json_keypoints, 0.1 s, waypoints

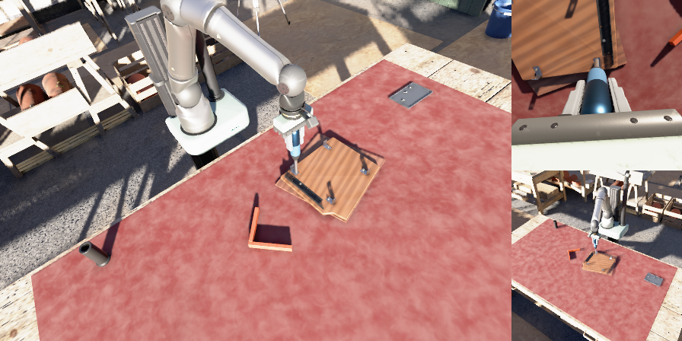R 523 138 170, 1 0 -100, 0 -100 0, 32. Base. Camera 1001 -240 808, -57 27 -77, 58 80 -15
{"arm": {"points": [521.4, 138.4, 290.2, 522.7, 164.5, 170.2, 522.5, 112.2, 170.2]}, "base": [0.0, 0.0, 0.000]}

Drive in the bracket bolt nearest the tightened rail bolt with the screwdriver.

{"arm": {"points": [521.3, 138.2, 285.4, 523.2, 148.7, 165.4, 522.9, 127.3, 165.4]}, "base": [0.0, -0.4, 0.000]}
